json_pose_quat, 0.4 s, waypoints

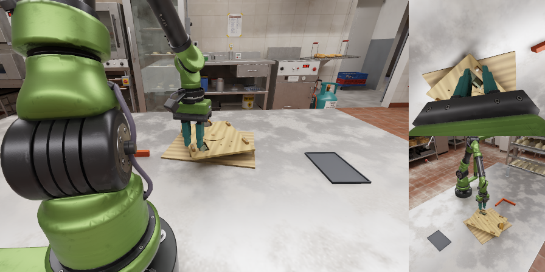R 317 -105 66, 1 -1 -100, 32 95 -1, 27. Camera -174 -122 314, 90 -2 -43, -3 -100 -1
{"arm": {"position": [0.317, -0.105, 0.066], "rotation": [0.004, 0.163, 0.987, -0.004], "gripper": 0.027}}

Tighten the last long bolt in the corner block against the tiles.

{"arm": {"position": [0.328, -0.113, 0.085], "rotation": [-0.001, 0.096, 0.995, -0.004], "gripper": 0.088}}
